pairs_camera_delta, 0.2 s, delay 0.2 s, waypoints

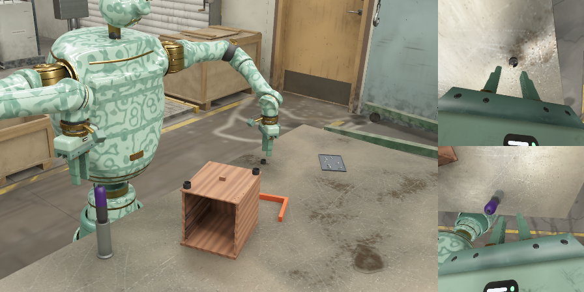R -346 78 1151, -3 92 40, -38 35 -85, 24. L 192 19 1851, -3 92 40, -24 -39 89, 40. Base. Camera 809, 3 -92 -40

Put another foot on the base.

R: position x=+0 y=+0 z=+1 rotation rx=+0.5 ry=+0.0 rz=+0.2 | L: position x=-4 y=+8 z=+4 rotation rx=+0.0 ry=+0.1 rz=+0.0 | base forward=+0 left=+0 turn_left=+0.1
